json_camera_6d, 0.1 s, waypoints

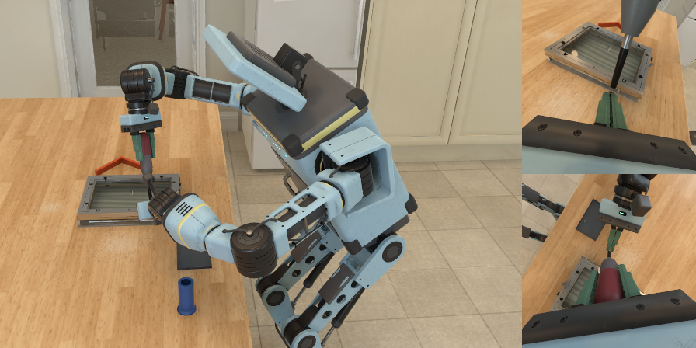R -328 -53 1724, 9 98 18, -62 20 -76, 34. L -311 107 1743, -33 13 94, 93 -15 35, 2. Base. Camera 1043, 4 -88 -48
{"right": {"position": [-0.328, -0.053, 1.724], "rotation": [0.778, 0.041, -0.626, -0.620, 0.201, -0.758], "gripper": 0.034}, "left": {"position": [-0.311, 0.107, 1.743], "rotation": [-0.183, -0.980, 0.076, 0.927, -0.146, 0.346], "gripper": 0.002}, "base": [0.000, 0.000, 0.000]}

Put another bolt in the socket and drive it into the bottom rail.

{"right": {"position": [-0.328, -0.053, 1.724], "rotation": [0.779, 0.045, -0.625, -0.620, 0.200, -0.759], "gripper": 0.025}, "left": {"position": [-0.311, 0.107, 1.744], "rotation": [-0.184, -0.980, 0.077, 0.927, -0.147, 0.346], "gripper": 0.003}, "base": [0.000, 0.000, 0.000]}
